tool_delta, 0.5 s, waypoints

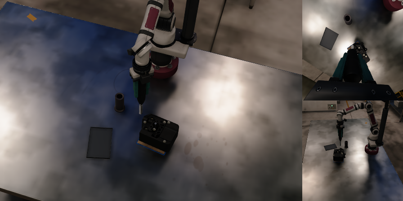R 31 1316 1026, 2 100 -3, 92 -1 40, 32. Camera 1568, 4 80 60, 100 -5 0

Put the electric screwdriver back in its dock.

R583476491499502438469
